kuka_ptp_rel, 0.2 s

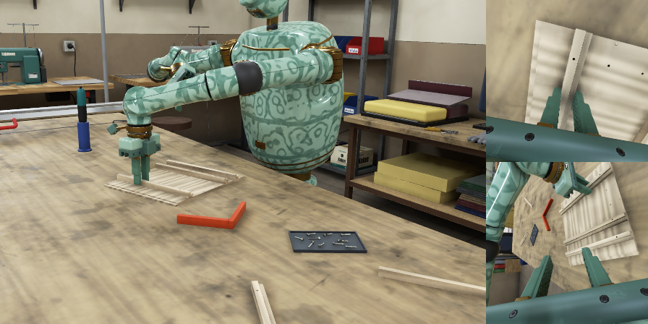R joints 83 51 -69 138 -129 58 65, 442 -30 203, 32 77 -56, 30 -64 -71, 45. L joints 102 11 -107 51 -107 89 -56, 654 118 25, 0 0 -100, -93 -36 0, 19. Torso joints 210. Base. Camera 1179 1357 439, -55 -79 -26, -82 57 2

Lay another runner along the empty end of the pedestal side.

L: PTP_REL {A1 -0.09, A2 0.06, A3 0.00, A4 0.25, A5 -0.07, A6 -0.16, A7 0.28}
L: GRIP(0.0)
